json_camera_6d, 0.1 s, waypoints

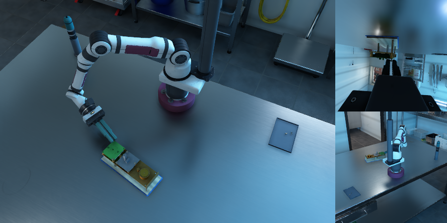R -218 107 1215, 66 74 -14, 73 -57 39, 6. Camera 1128, 0 -58 -82
{"arm": {"position": [-0.218, 0.107, 1.215], "rotation": [-0.205, 0.357, 0.911, 0.726, -0.569, 0.386], "gripper": 0.006}}

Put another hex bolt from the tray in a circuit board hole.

{"arm": {"position": [-0.218, 0.108, 1.216], "rotation": [-0.200, 0.368, 0.908, 0.729, -0.564, 0.389], "gripper": 0.000}}
